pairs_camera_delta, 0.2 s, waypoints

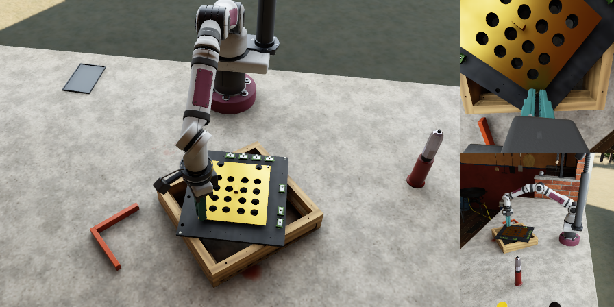R -68 139 1064, 1 68 74, 41 67 -62, 6. Camera 966, 0 -68 -73

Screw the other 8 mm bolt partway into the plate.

position x=+0 y=+1 z=+1 rotation rx=+0.2 ry=+18.5 rz=+20.0 grip=+1
